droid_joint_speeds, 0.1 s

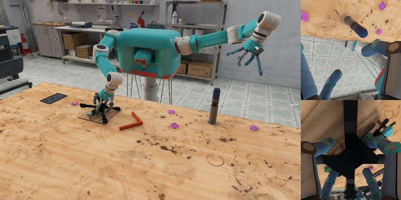R joints 90 3 -89 43 -102 98 -38, 535 -61 58, 5 -48 -87, 9 -87 49, 70, tips 0 -43 123, 42 0 123, 0 41 123, -42 0 123. L joints 63 106 -47 61 -62 115 -43, 328 640 339, 1 -32 -95, 89 -43 16, 48, tips 0 30 111, 96 0 108, 0 -31 111, -95 0 109. Torso joints 382. Base. Camera 1402 661 635, -81 -38 -44, -42 91 0

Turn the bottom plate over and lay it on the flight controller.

[0.00, 0.00, 0.00, 0.00, 0.00, 0.00, 0.00, 0.51, 0.000, 0.016, 0.000, 0.000, 0.000, 0.000, 0.000, -0.014, 0.000, 0.000, 0.000, 0.000, 0.00, 0.00, 0.00, 0.00, 0.00, 0.00, 0.00, 0.62, 0.000, 0.000, 0.000, 0.000, 0.000, 0.000, 0.000, 0.000, 0.000, 0.000, 0.000, 0.000, 0.000, 0.000, 0.000, 0.00]
